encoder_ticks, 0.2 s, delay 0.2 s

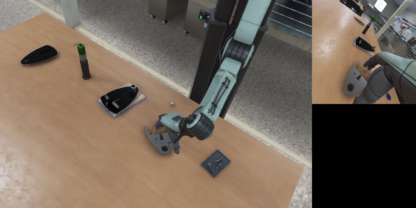R joints 21 10 74 -32 -103 119, 407 -250 105, -1 1 -100, -80 -61 0, 115, tips 19 -13 147, 31 125 149, 8 126 150, -13 48 80. Torso joints 844. Base. Camera 973 -292 998, -63 -3 -77, -13 99 7
2290,2162,2892,1686,874,3402,115,19,-13,147,31,125,149,8,126,150,-13,48,80,844,0,0,2048

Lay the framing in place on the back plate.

2341,2216,2739,1737,906,3549,115,19,-13,148,30,125,149,8,126,150,-13,49,80,844,0,0,2048
